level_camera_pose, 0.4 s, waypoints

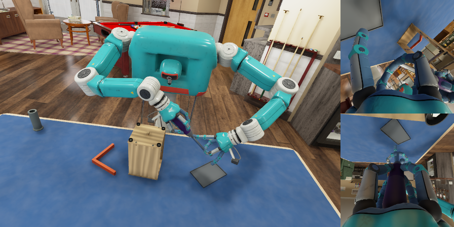R 106 459 595, 70 70 -8, 56 -47 68, 25, tips 0 -20 123, 18 0 123, 0 19 122, -19 0 123. L 206 564 585, -73 68 7, -22 -13 -97, 0, tips 0 5 111, 76 0 122, 0 -6 111, -80 0 120. Base. Camera 695, 6 55 83, 99 -11 0
R527615399570570492556453568025t500500500i500500500m500500500r500500500 L552641396427568507478487403000t500500500i500500500m500500500r500500500 B500500500

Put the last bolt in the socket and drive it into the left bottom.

R526615399570570492553455572010t500520489i472497483m499473482r531498480 Lt500496497i501500500m500506496r496500497
